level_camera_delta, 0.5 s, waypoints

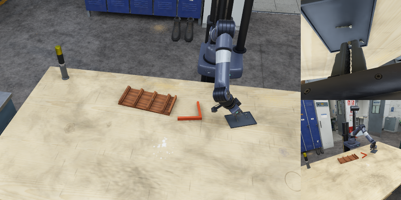R 448 1209 1223, 56 80 21, -35 0 93, 6. Base. Camera 1256, -1 67 74, 100 2 0

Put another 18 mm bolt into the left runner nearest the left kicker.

R358483549486529558494 B500500500
